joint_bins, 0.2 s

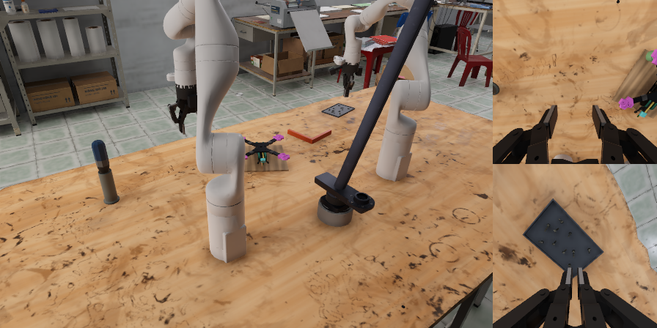R joints -45 53 -28 71 25 62 72, 563 -636 849, 0 1 -100, 84 -55 0, 7. L joints 35 20 27 109 -11 53 3, 438 236 943, 0 1 -100, -10 -100 -1, 53. Camera -542 664 1433, 72 -47 -52, -55 -84 0

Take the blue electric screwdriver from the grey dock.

128 128 128 128 128 128 128 26 109 126 134 124 127 134 139 169
